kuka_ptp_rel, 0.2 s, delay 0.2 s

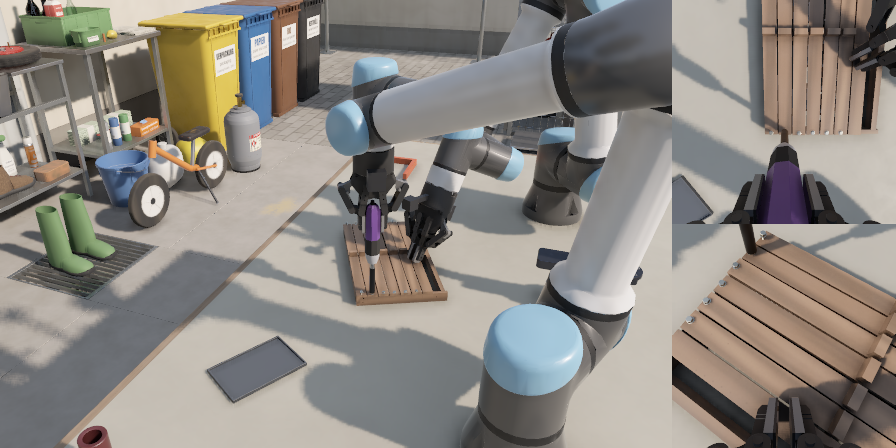R joints 35 12 142 178 80 -23, 323 -18 813, 22 38 -90, 87 -50 0, 9. L joints 24 -8 120 112 90 140, 376 136 955, 0 0 -100, -89 -45 0, 28. Camera 72 1046 1454, 34 -82 -47, -93 -38 -2

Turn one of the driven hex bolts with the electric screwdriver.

R: GRIP(9.5)
L: GRIP(18.3)
